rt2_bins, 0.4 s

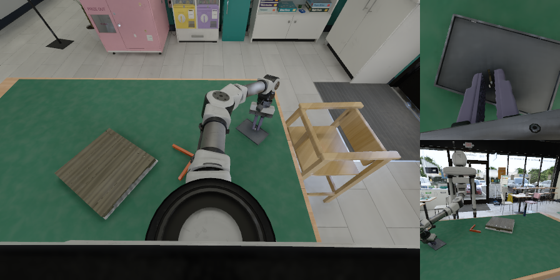R 750 -236 23, -41 12 -91, 29 96 0, 13. Base. Camera 239 1 702, 53 0 -85, 1 -100 0

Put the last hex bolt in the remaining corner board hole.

0 128 128 125 128 128 128 225 128 128 128
